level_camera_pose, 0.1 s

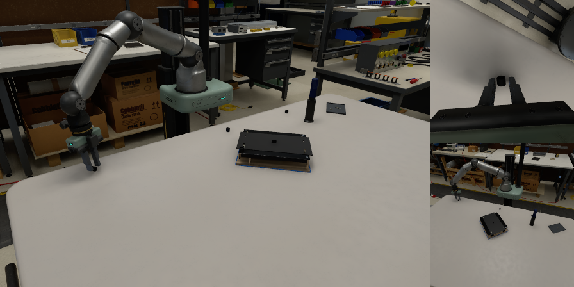R -419 553 906, 13 99 -4, 41 -1 91, 25. Base. Camera 576, 0 46 89, 100 -1 0
R395638476513599496541499591025 B500500500

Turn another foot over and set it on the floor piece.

R395638477540590483541499591025
